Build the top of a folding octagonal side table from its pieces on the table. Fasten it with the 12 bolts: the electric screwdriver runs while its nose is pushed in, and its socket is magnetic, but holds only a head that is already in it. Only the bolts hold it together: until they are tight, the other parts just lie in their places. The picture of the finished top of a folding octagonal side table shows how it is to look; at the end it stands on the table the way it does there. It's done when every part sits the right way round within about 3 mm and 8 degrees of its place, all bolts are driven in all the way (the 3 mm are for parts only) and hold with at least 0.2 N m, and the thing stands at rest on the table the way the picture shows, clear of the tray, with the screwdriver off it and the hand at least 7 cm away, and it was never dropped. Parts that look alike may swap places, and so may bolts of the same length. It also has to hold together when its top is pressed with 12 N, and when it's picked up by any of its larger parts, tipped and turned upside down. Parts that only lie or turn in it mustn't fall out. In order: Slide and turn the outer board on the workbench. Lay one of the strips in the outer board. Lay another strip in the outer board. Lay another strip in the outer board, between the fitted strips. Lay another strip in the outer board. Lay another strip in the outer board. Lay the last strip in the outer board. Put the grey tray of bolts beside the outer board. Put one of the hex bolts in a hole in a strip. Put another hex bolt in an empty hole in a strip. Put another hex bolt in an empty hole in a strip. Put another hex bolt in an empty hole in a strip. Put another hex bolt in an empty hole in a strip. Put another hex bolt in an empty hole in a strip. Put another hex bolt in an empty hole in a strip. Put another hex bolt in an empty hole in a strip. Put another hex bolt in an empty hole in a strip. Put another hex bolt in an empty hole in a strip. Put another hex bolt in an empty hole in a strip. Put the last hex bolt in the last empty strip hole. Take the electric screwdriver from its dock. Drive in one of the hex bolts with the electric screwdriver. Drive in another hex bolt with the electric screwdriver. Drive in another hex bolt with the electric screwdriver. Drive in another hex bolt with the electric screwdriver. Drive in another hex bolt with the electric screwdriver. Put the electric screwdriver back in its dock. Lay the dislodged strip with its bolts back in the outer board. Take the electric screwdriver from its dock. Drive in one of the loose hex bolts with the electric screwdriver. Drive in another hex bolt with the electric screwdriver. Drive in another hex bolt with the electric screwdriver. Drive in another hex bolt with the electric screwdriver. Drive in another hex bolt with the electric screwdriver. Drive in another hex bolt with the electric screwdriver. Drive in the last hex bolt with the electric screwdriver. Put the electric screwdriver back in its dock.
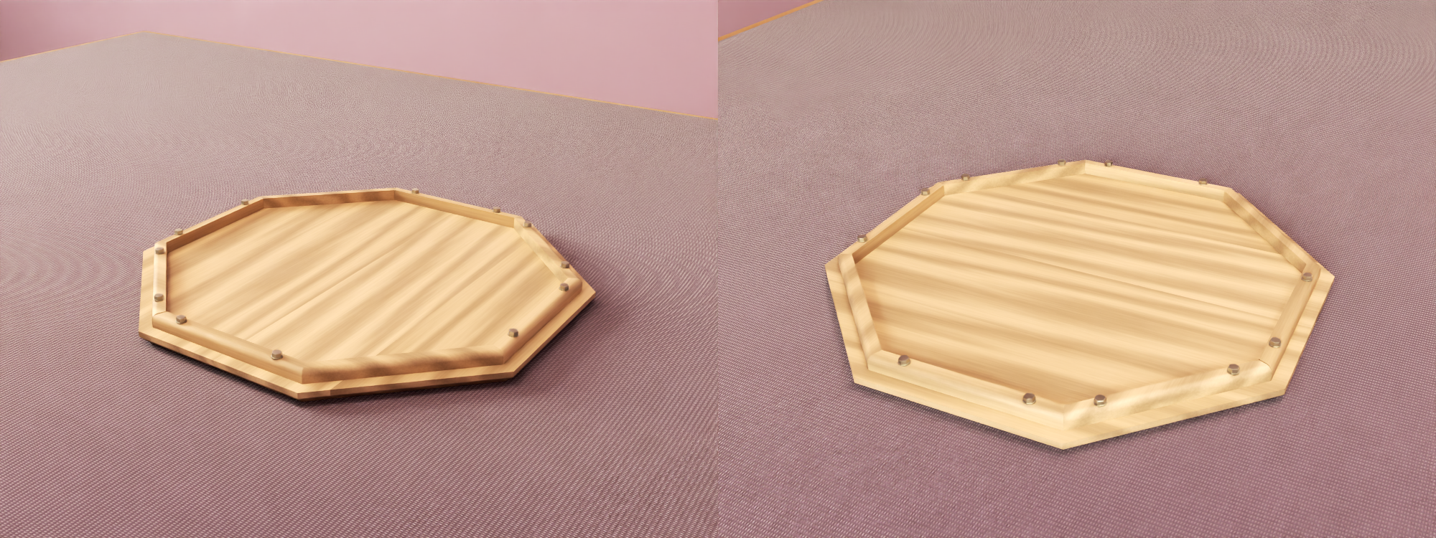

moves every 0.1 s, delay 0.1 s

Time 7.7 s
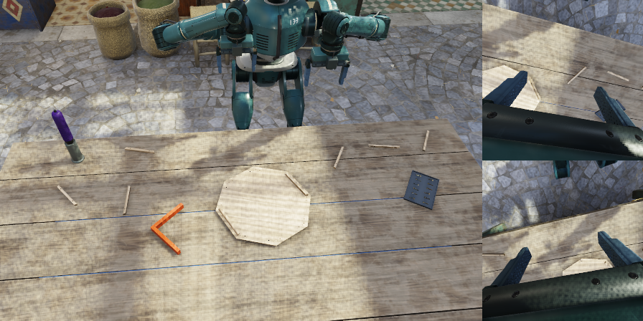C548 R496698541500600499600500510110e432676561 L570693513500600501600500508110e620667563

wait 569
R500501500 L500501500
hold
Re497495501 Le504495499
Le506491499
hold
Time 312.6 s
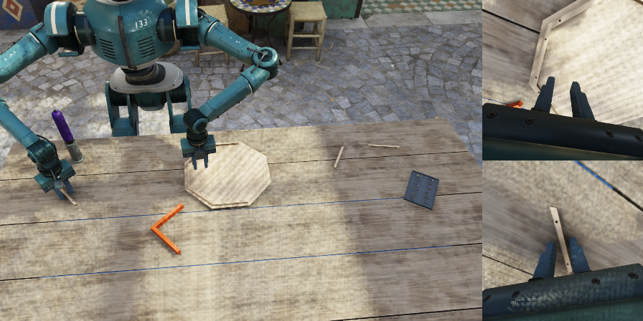C548 R349765447501600501433501425023e295680492 L470747466500600501597500526030e524671519

R500502500500500500476 L548482491500488499500
L548483491500488499500
R500500500 L548482492500489500500
L548481493500489500500
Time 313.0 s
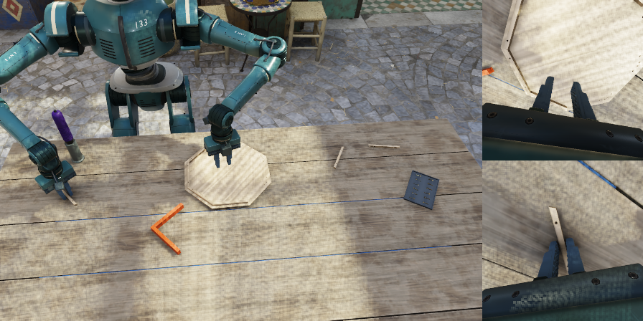C548 R349765447501600501433501425008e295680492 L493738462500600501590500543030e529668528

L548480493500488500500
L548481492500488500500
L548482492500489499500
L549482492500489499500
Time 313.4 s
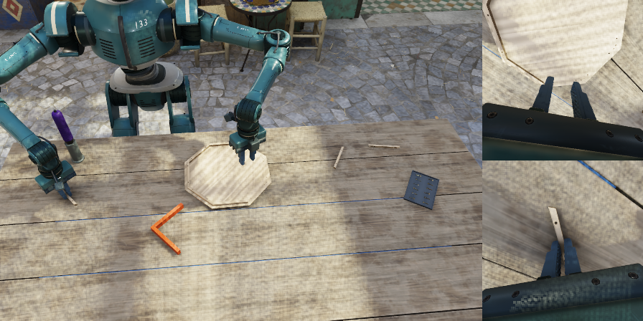C548 R349765447501600501433501425007e295680492 L511731459499600501583500556030e531666533

L547482493500489500500
L540484494500490500500e499493498
L531487495500492499500
L521492496500495499500
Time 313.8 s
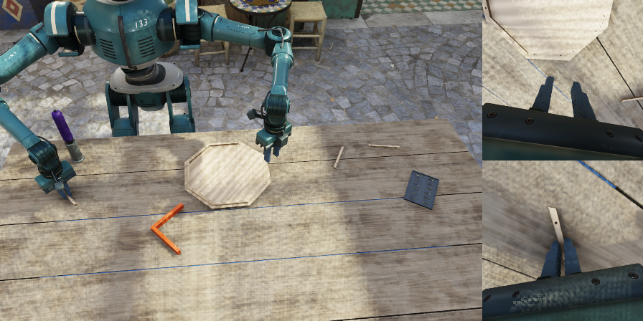C548 R349765447501600501433501425007e296678492 L530723456499600501573500569030e531663532

L513497497500497499500
hold
L501499499
L500499500500500500500
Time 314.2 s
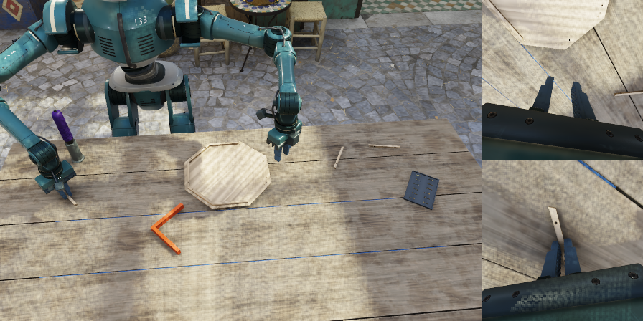C548 R349765447501600501433501425007e296678492 L534722456500600501571499571030e531663532

hold
L500500500
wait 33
R500497500
R500492500
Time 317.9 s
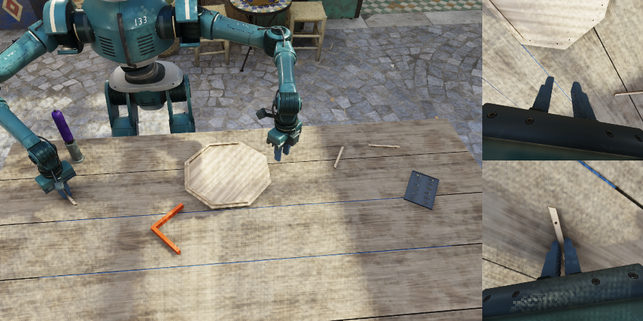C548 R349764447501600501433501425007e296678492 L534722456500600501571499571030e531663531

R502484500
R504477501
R512473504500499500500
R522472507500498500500
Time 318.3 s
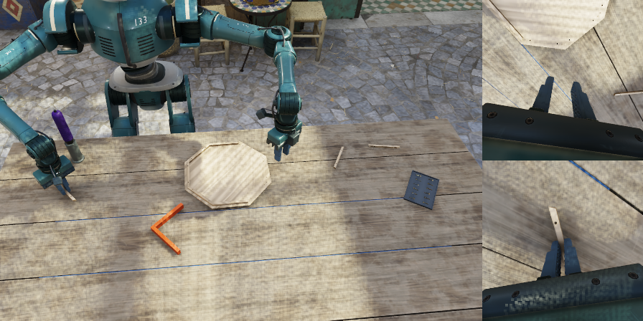C548 R351756448501600500434501425007e294675492 L534722456500600501571499571030e531663531

R530473510500497500500
R533473511500497500500
R531475511500497500500
R527479509500497500500
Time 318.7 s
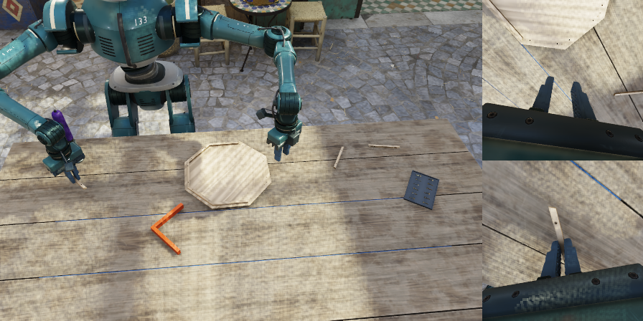C548 R365744452501600500437500422007e299672488 L534722456500600501571499571030e531663531

R519485507
R512490504
R506495502
hold
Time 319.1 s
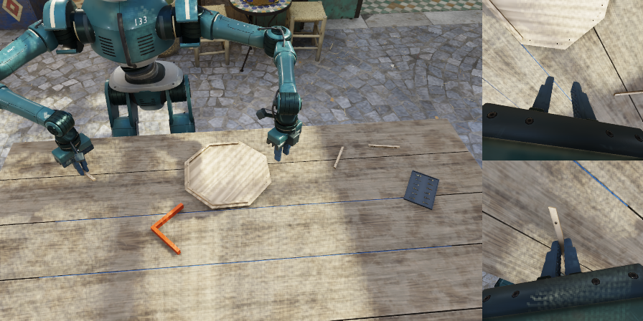C548 R370740454501600500438501421007e301670486 L534722456500600501571499571030e531663531

hold
R500500500
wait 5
B500501500
B500503500
B500505500
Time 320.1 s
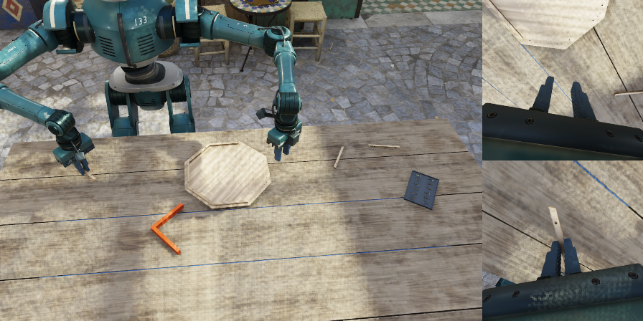C548 R370740454501600500438501421007e302670486 L534722456500600501571499571030e531663532

B500508500
B500510500
B500512500
B500514500
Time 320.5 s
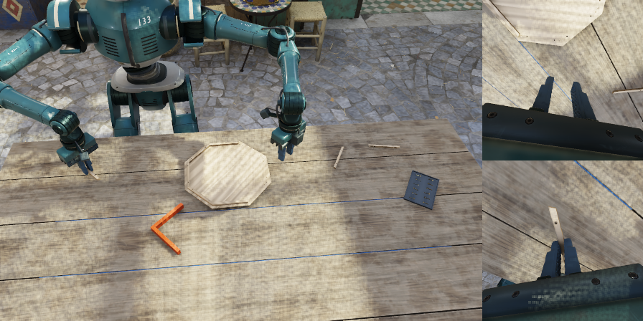C548 R374740454501600500438501421007e306670486 L538722456500600501571499571030e535663532

B500517500
B500519500
B500521500
B500523500
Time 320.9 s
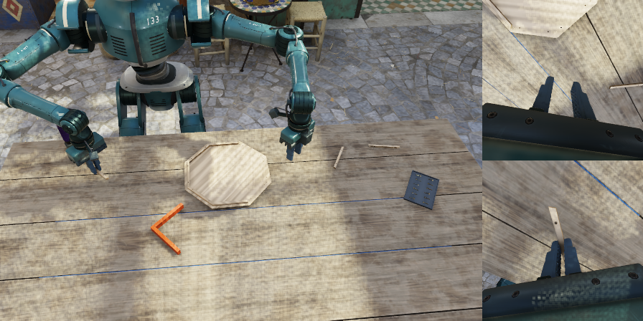C548 R383740455501600500438501421007e314670487 L547722457500600501571499571030e543663533

B501525500
B501527500
B500528500
B500530500
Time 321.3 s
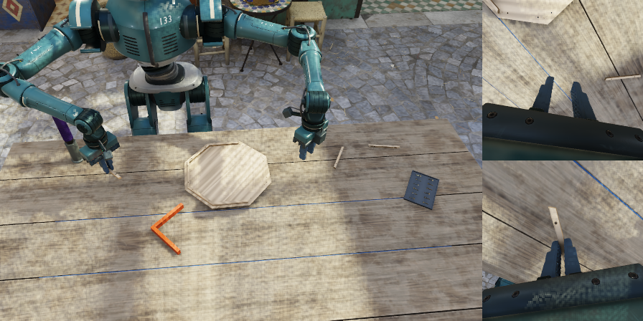C548 R394740456501600500438501421007e325670488 L558722458500600501571499571030e554663533

B500532500
B500534500
B500535500
B500536500
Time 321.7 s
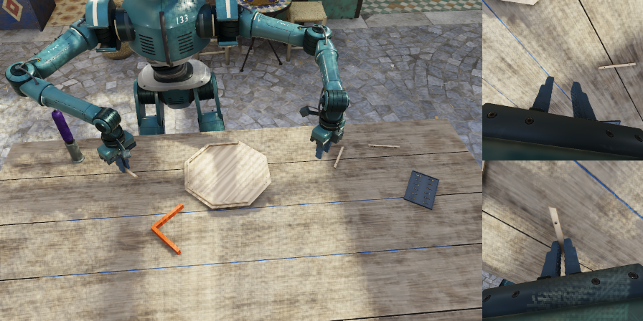C548 R409740458501600500438501421007e338670489 L572722459500600501571499571030e568663535

B501537500
B501538500
B500539500
B500540500
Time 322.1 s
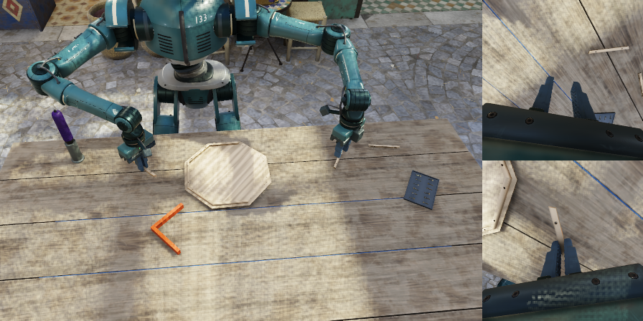C548 R422740459501600500438501421007e354670491 L586722460500600501571499571030e583663536

B500540500
B500541500
B500542500
B501542500
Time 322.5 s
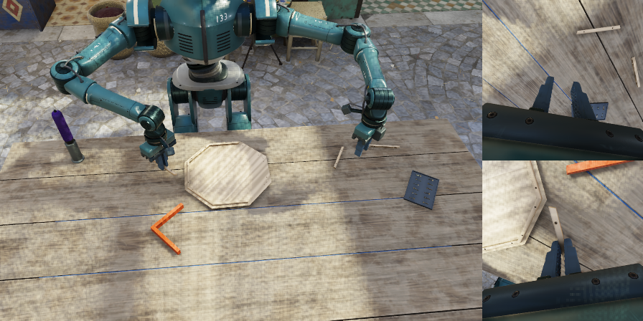C548 R440740460501600500438501421007e371670492 L604722462500600501571499571030e601663538

B501542500
B500542500
B500542500
B500542500
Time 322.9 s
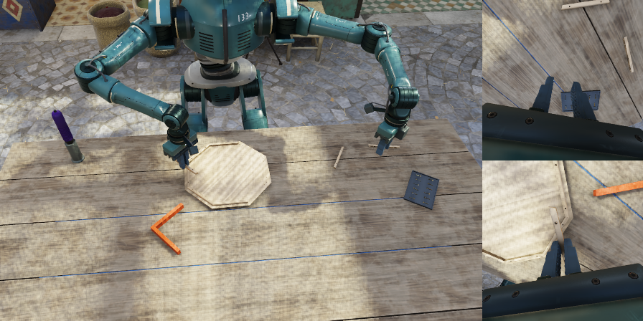C548 R457740462501600500438501421007e389670494 L621722463500600501571499571030e618663539

B500541500
B500541500
B501540500
B501540500
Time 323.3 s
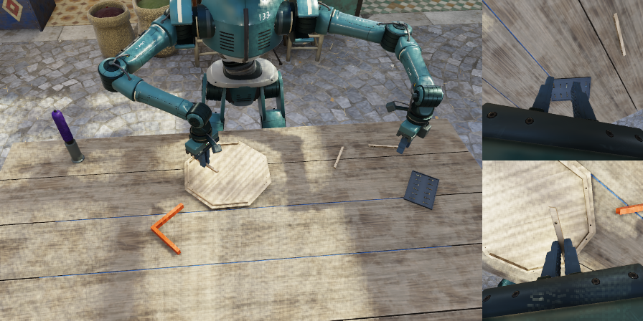C548 R476740463501600500438501421007e406670495 L640722465500600501571499571030e635663541

B500538500
B500538500
B500537500
B500535500
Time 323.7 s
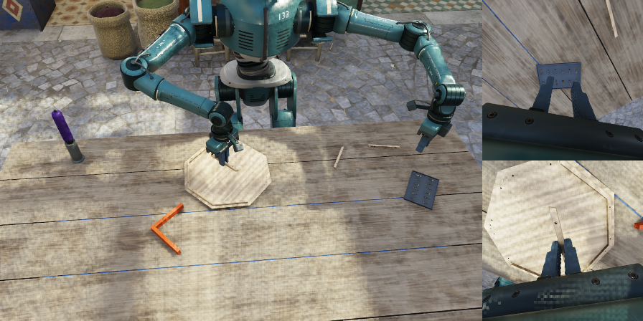C548 R492740465501600500438501421007e422670497 L656722466500600501571499571030e651663542

B500534500
B501532500
B501531500
B500529500
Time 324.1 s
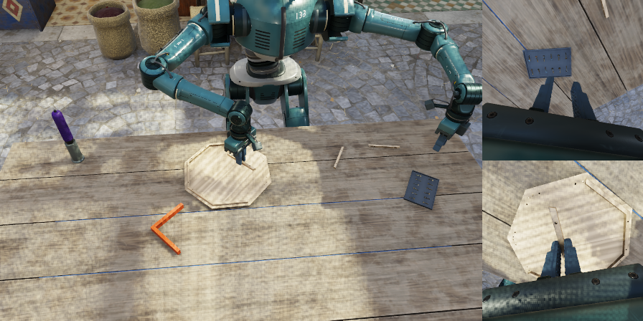C548 R504740466501600500438501421007e436670498 L668722467500600501571499571030e665663543

B500528500
B500526500
B500524500
B500522500
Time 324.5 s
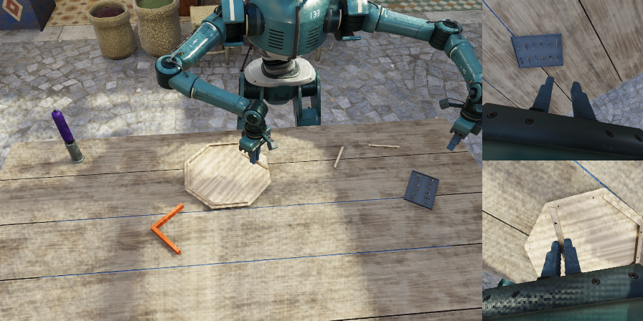C548 R516740467501600500438501421007e447670499 L680722468500600501571499571030e676663544

B500520500
B500518500
B500515500
B500513500
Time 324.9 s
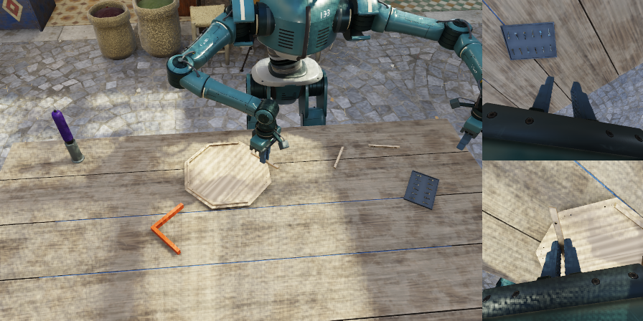C548 R523740468501600500438501421007e454670499 L687722469500600501571499571030e684663545

B500511500
B500509500
B500506500
B500504500
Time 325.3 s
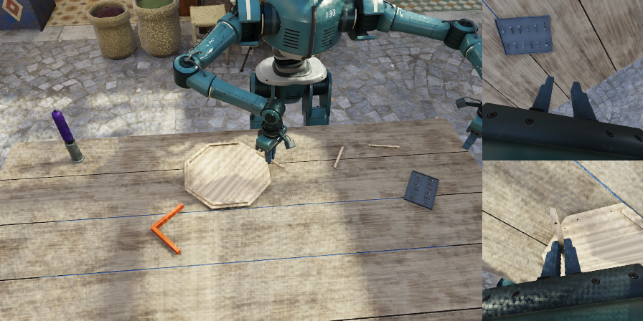C548 R527740468501600500438501421007e458670500 L690722469500600501571499571030e687663545

hold
hold
hold
hold
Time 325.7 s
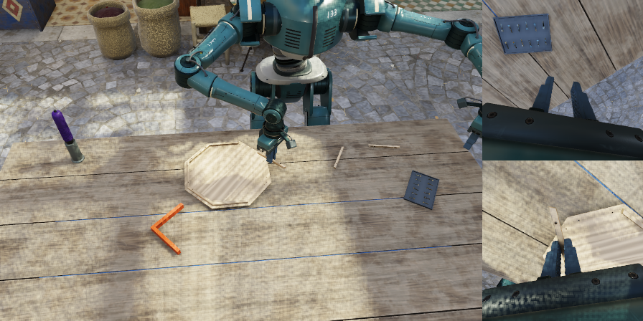C548 R527740468501600500438501421007e459670500 L691722469500600501571499571030e688663545

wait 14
R499500501
R497501505
R494503510
R491506517
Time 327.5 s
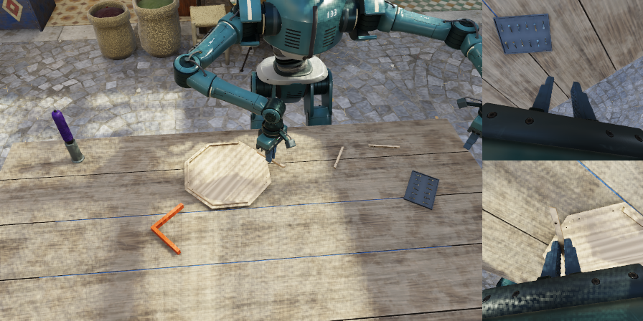C548 R525741471501600500438501421007e457671501 L691722469500600501571499571030e688663545

R488509525
R485511533
R482512537
R481513540
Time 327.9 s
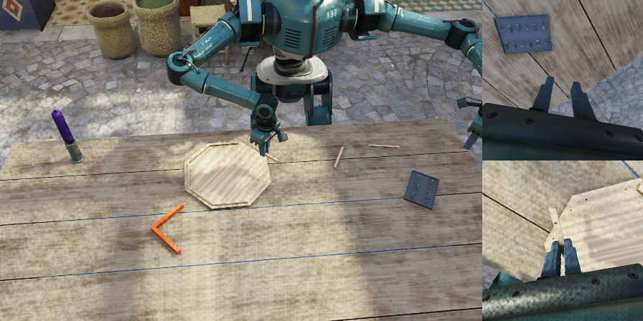C548 R519746485501600500438500421007e449672508 L691722469500600501571499571030e688663545

R481513540
R482513539
R484513533
R489517523
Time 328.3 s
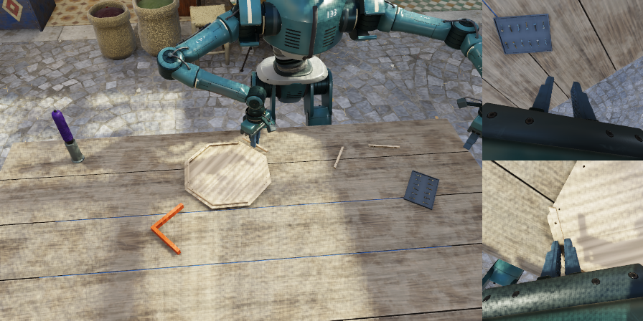C548 R512750498501600500438501421007e441674517 L691722470500600501571499571030e688663545

R493520513e497504506
R497518506
R499513501
R500508500
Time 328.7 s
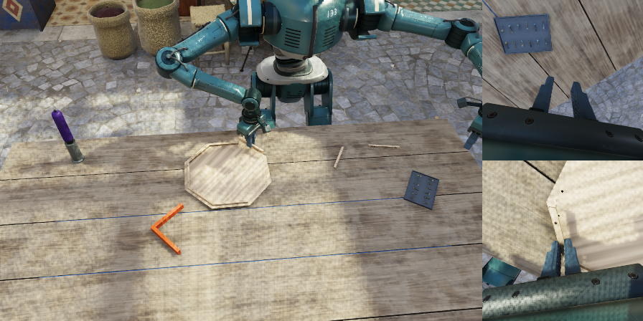C548 R510758502501600500438501421007e440676519 L691722470500600501571499571030e688663545

R500504500
hold
hold
hold
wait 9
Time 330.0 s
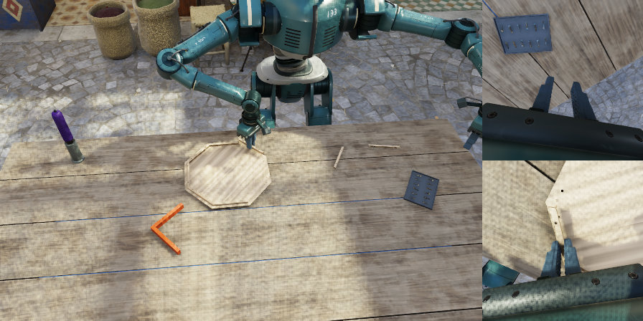C548 R510759502501600500438501421007e441676519 L691722469500600501571499571030e688663545

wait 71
R500501499
R500502498
R500504499
R500505500
R500505500
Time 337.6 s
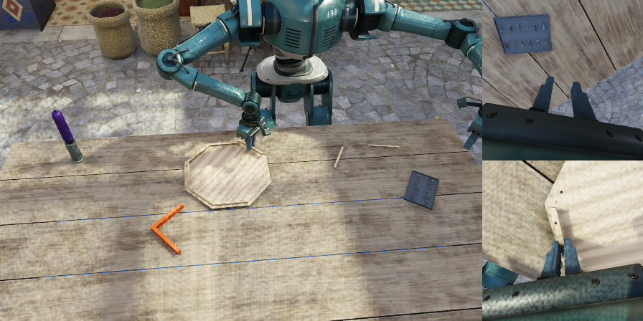C548 R510760501501600500438501421007e441677519 L691722469500600501571499571030e688663545

R500505501
R500504501
R499502500
R499501499
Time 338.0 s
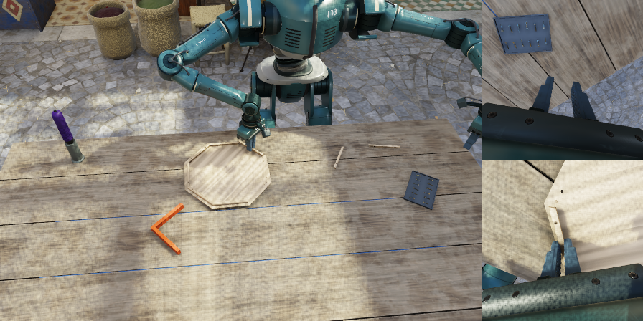C548 R510762502501600500438501421007e441678519 L691722469500600501571499571030e688663545

R499501499
R499501499
R499501499
R500502499
R500502500
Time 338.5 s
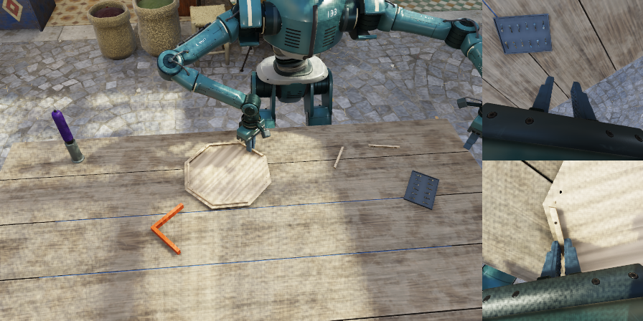C548 R510762501501600500438501422007e441678518 L691722470500600501571499571030e688663545

R500502500
R500503500
hold
R499503501
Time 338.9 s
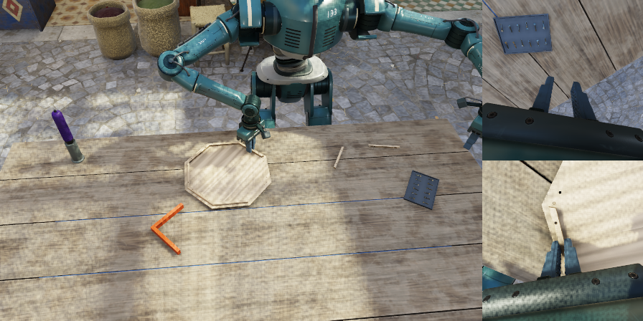C548 R510763501501600500438501421007e441678518 L691722470500600501571499571030e688663545

hold
R499502500
R499501500
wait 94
R500501500500500500514
R500501500500500500512
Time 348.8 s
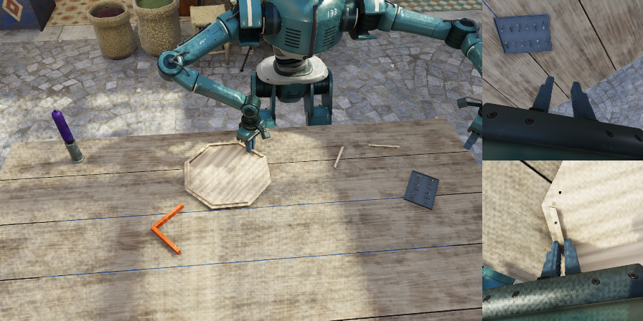C548 R510763501501600500438501421012e441678518 L691722470500600501571499571030e688663545

hold
R499501499
hold
R500497500
R500492501
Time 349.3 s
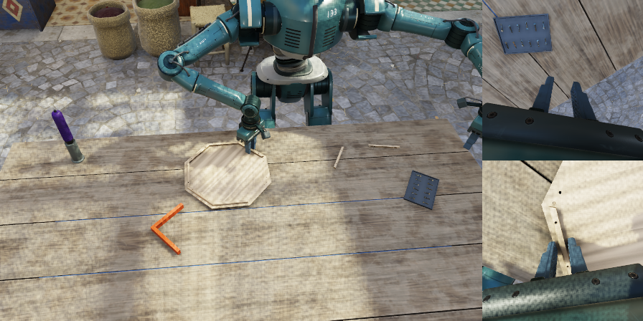C548 R510763501501600500438501421019e441678518 L691722470500600501571499571030e688663545

R504484500500497500500
R510478499500494500500
R524480498500486500500
R538488497500477500514e529501466
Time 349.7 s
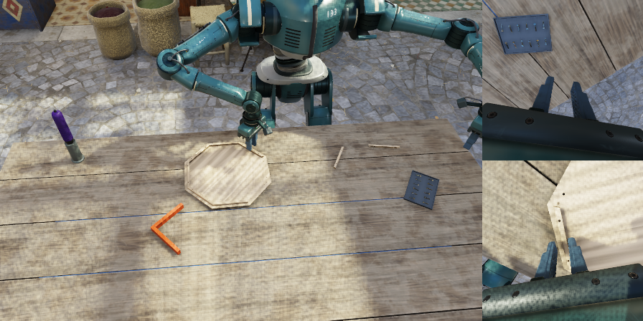C548 R513756501501600500443501418019e443676515 L691722470500600501571499571030e688663545

R548494496500471501500
R551496495500469501500
R553495496500468500500
R553496497500468499500
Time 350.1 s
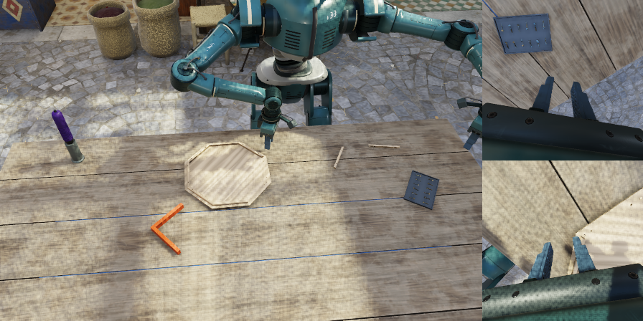C548 R533753499500600500482500402033e462678499 L691722469500600501571499571030e688664545

R553495497500468500500
R553495496500468500500
R553495495500468499500
R553495494500468499500e552494488
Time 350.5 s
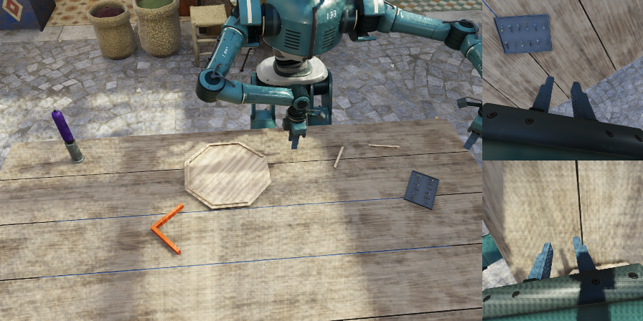C548 R558751498500600500534501406033e484678490 L691722469500600501571499571030e688664545

R552494494500468500500
R552494494500468500500
R551495494500469499500
R549495493500469499500
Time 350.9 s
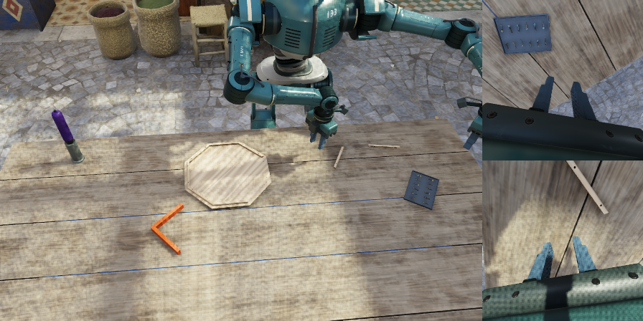C548 R577749496499600500568501427033e506676488 L691722470500600501571499571030e688663545

R543500494500472499500
R536506496499477500500
R523512498499486500500
R510516499
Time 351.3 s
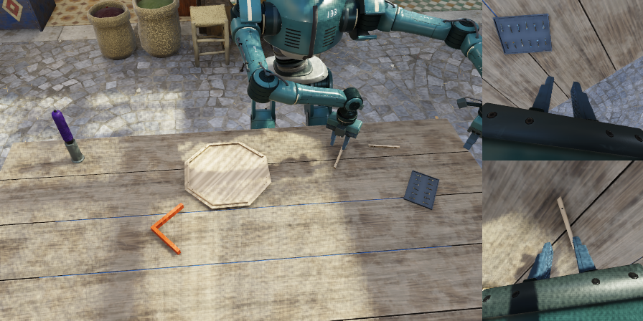C548 R594750494499600500590501457033e521677490 L691722470500600501571499571030e688663545

R502514499500499499500
R500509500
R500504501
hold
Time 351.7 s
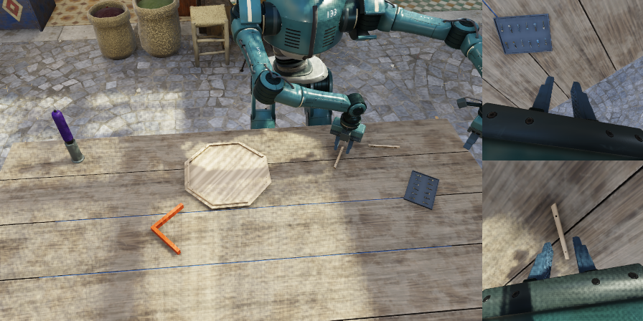C548 R595755494499600500591500459033e522679491 L691722469500600501571499571030e688663545

hold
hold
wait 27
R500501500500500500490
R500503500
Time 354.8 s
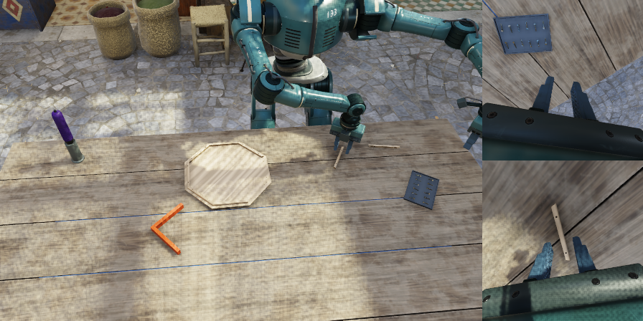C548 R595755494500600500591500458030e522679491 L691722470500600501571499571030e688663545

R500506500
R499510500
R499516501500499500500
R499518501
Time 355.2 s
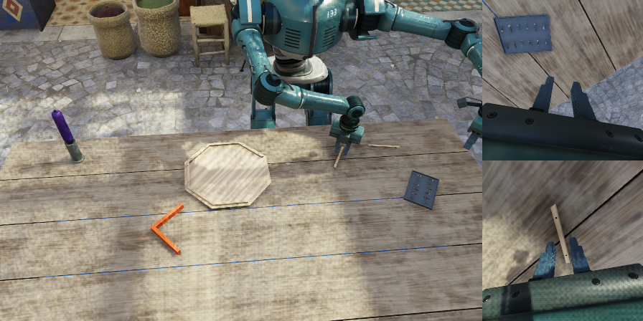C548 R595760495499600500591500459023e522682492 L691722469500600501571499571030e688663545

R499515501
R499511500
R500510500
hold
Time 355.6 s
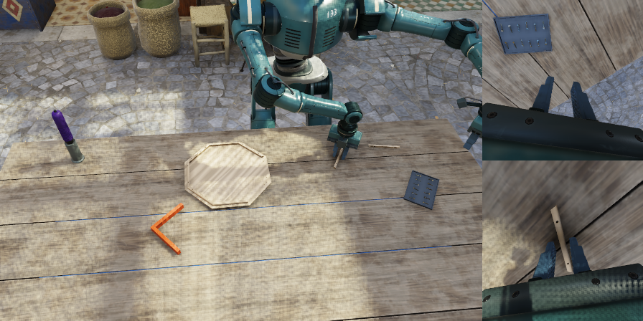C548 R595765495499600500591500459023e523685493 L691722469500600501571499571030e688663545

R500502500
R500500500500500500476
hold
hold
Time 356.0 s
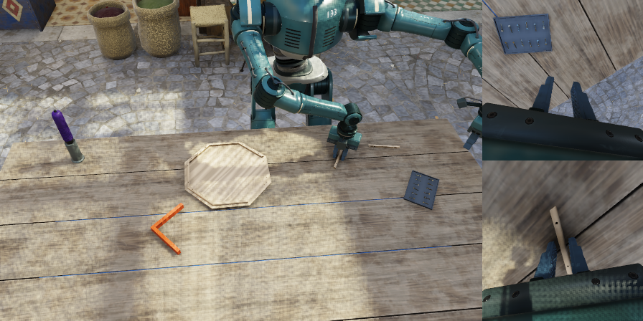C548 R595765495500600500591500459008e523685493 L691722469500600501571499571030e688663545

hold
hold
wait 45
R500497500 L497501502500499500500
R500493501 L494503505500498500500
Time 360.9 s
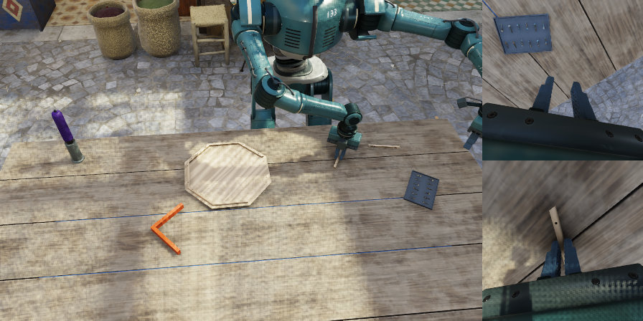C548 R595765495499600500591500459007e523685493 L691722470500600501571499571030e688663546

R498485499 L487506511500495500500
R493478496 L478510517500491500500
R481480490500502500500 L470514523500488500500
R469487484500503500500 L464518527500487500500
